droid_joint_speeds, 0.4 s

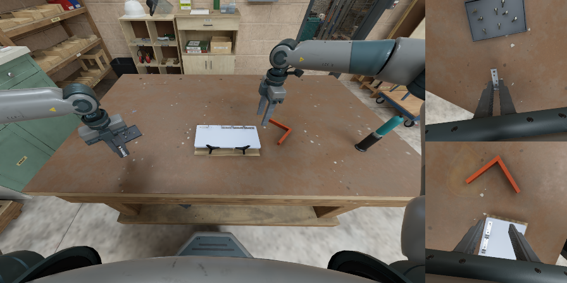R joints 104 37 -106 97 -80 82 -38, 634 -212 128, 0 0 -100, -100 -8 0, 62. L joints 109 67 -119 123 -90 77 92, 475 381 63, -1 1 -100, 62 -78 -1, 13. Torso joints 597. Base. Camera 132 3 558, 64 1 -77, 2 -100 0

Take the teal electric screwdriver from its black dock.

[0.08, 0.44, -0.02, 0.04, 0.00, 0.12, -0.51, 0.52, -0.12, -0.57, 0.14, -0.16, 0.09, -0.09, 0.86, 0.92, 0.020, 0.000, 0.000, 0.000]
